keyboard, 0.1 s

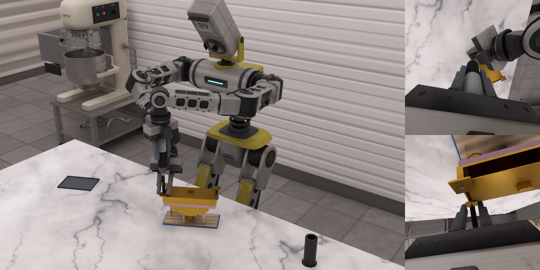R -152 898 1521, -10 74 -66, 99 0 -15, 25. L -151 755 1523, -1 100 0, 81 1 59, 31. Base. Camera 1031, -1 41 91, 100 2 0

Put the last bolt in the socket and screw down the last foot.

R> x25 L> f1 x10
